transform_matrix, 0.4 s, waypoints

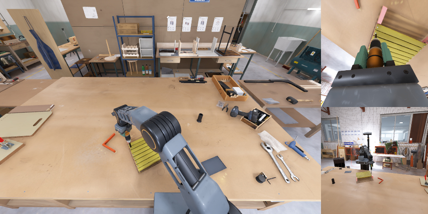R 494 402 1011, 8 13 -99, 87 -49 0, 35. Base. Camera 25 168 1620, 76 1 -65, 1 -100 0
matrix: 0.486 0.870 0.081 0.494 0.860 -0.493 0.134 0.402 0.157 0.004 -0.988 1.011; gripper: 0.035
base: 0.000 0.000 0.000

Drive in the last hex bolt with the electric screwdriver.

matrix: 0.486 0.870 0.082 0.496 0.859 -0.493 0.135 0.404 0.158 0.005 -0.987 1.008; gripper: 0.024
